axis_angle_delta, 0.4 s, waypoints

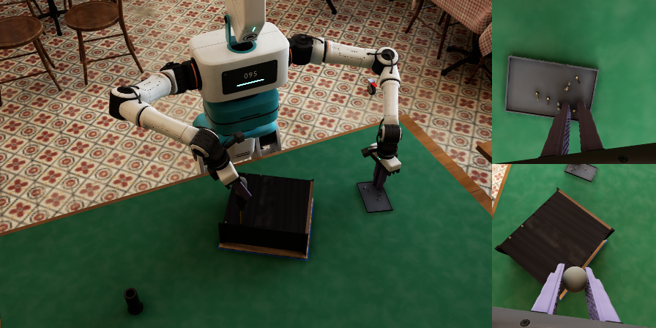R 513 -168 1045, -1 41 -91, 100 1 0, 33. L 454 397 777, 0 0 -100, -100 -5 0, 14. Base. Camera 1446 -502 2160, -66 24 -71, 36 93 -2

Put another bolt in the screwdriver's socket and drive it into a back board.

right position: -0.1 0.0 0.0; rotation: 0.50 -0.85 0.16 0.2; gripper: 0.1
left position: 0.0 0.0 -0.3; rotation: -0.32 -0.86 0.40 0.1; gripper: 0.0
base: 0.0 0.0 0.0
